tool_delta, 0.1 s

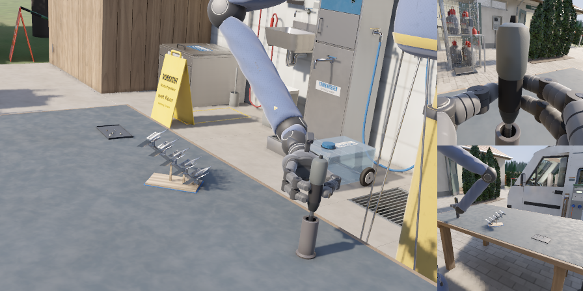R 263 495 1181, 5 9 -99, -100 0 -5, 25, tips 0 -25 176, 15 23 178, -15 24 178. Base. Camera 657, 3 32 95, 100 -8 0

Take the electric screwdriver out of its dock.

R541500496500500500485t500521491i500483494m500485494 B500500500
